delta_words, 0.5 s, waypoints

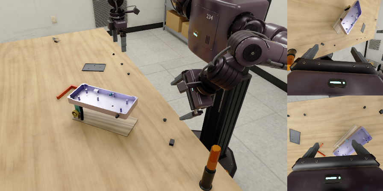R -113 446 995, 0 100 0, 41 0 -91, 110. L 117 456 581, -40 78 48, -20 -59 79, 110. Base. Camera 782, 0 60 80, 100 0 0

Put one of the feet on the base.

R left 1 L left 52 down 25 away 145 cw 30 tipleft 12 B500500500
